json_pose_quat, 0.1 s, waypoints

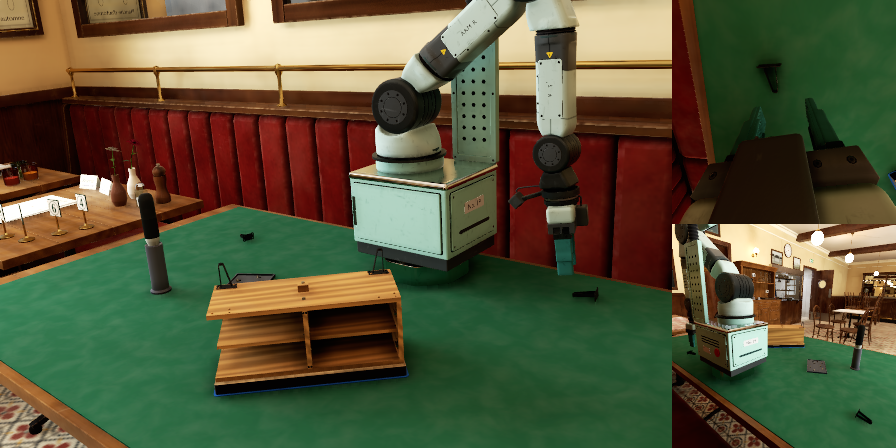R -18 327 74, 2 12 -99, 94 33 6, 56. Camera 1178 846 573, -69 -66 -30, -67 74 -8
{"arm": {"position": [-0.018, 0.327, 0.074], "rotation": [0.028, -0.575, -0.816, -0.055], "gripper": 0.056}}

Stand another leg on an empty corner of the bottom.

{"arm": {"position": [-0.027, 0.328, 0.070], "rotation": [0.021, -0.582, -0.811, -0.059]}}
